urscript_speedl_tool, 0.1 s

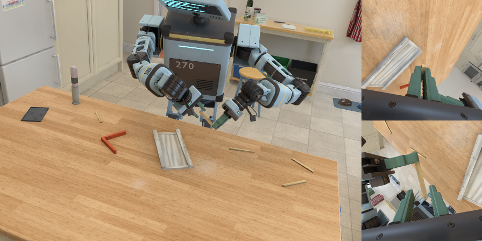R 131 647 1253, 56 69 46, -66 70 -26, 30. L 207 704 1240, -66 71 -26, -44 -64 -63, 6. Base. Camera 1665, 4 48 87, 100 -8 0

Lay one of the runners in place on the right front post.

speedl(in_tool([-0.001, 0.000, 0.044, 0.00, 0.00, 0.00]), a=5) # right
rq_move(185) # right
speedl(in_tool([0.000, 0.000, 0.000, 0.00, 0.00, 0.00]), a=5) # left
rq_move(255) # left
set_base([0.000, 0.000, 0.00])
